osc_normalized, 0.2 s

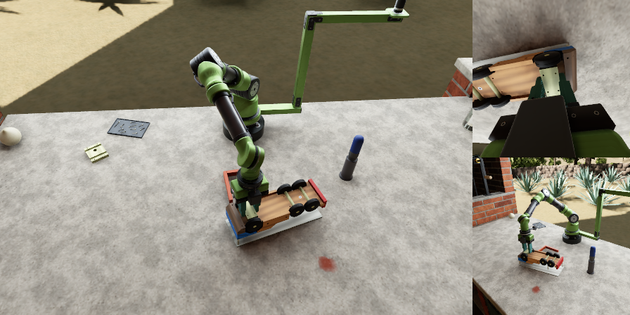R 475 -29 868, -1 1 -100, 29 -96 -1, 31. Camera 1060 -115 1685, -70 6 -71, 7 100 1

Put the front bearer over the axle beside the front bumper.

[0.001, 0.001, -0.024, 0.000, 0.000, 0.000, 1.00]
